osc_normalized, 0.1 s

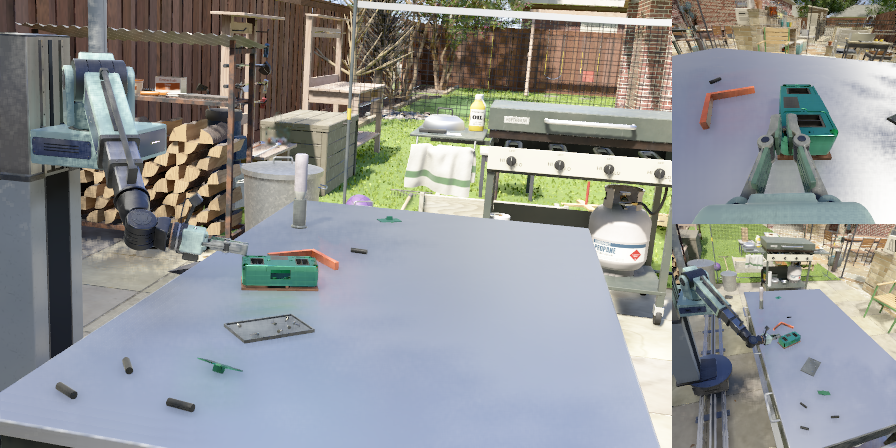R 578 -337 75, 94 31 -16, 32 -95 5, 6. Base. Camera 1145 -2028 555, -20 95 -23, 98 21 5

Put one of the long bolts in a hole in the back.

[0.000, 0.000, 0.000, 0.000, 0.000, 0.000, 1.00, 0.000, 0.000, 0.000]
